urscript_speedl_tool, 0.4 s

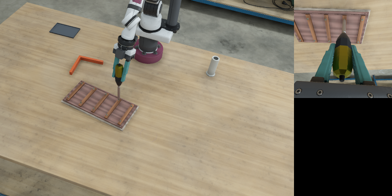R -44 842 853, -16 95 -26, 86 0 -51, 33. Camera 1781, 7 75 66, 100 -9 0

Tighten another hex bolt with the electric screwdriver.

speedl(in_tool([0.006, 0.000, 0.015, 0.00, 0.00, 0.00]), a=5)
rq_move(181)
